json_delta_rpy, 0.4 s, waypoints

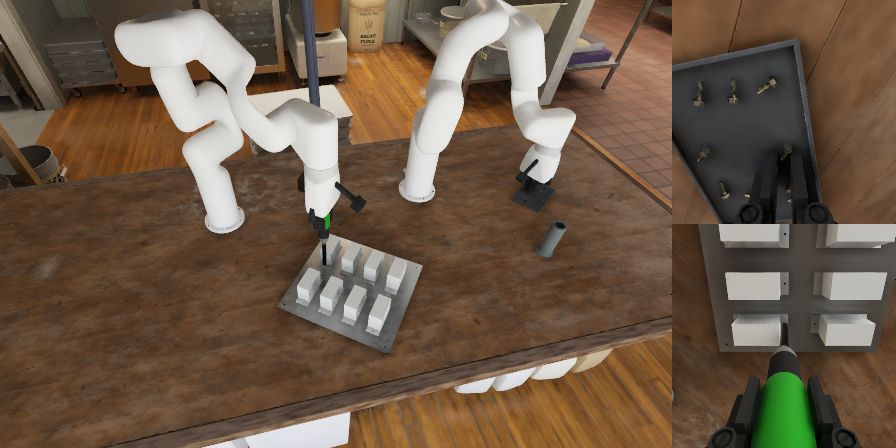R 325 -54 962, 0 0 -100, 79 -61 0, 34. L 148 711 789, -2 4 -100, -92 -39 0, 10. Camera 989 -172 1624, -68 16 -71, 22 98 0

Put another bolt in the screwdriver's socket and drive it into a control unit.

{"right": {"position": {"x": -1.0, "y": 1.0, "z": -4.1}, "rotation": {"roll": 0.0, "pitch": 0.1, "yaw": 0.0}, "grip": 0.00}, "left": {"position": {"x": 0.0, "y": 0.0, "z": -1.0}, "rotation": {"roll": -0.1, "pitch": 0.2, "yaw": -0.1}, "grip": 0.00}}
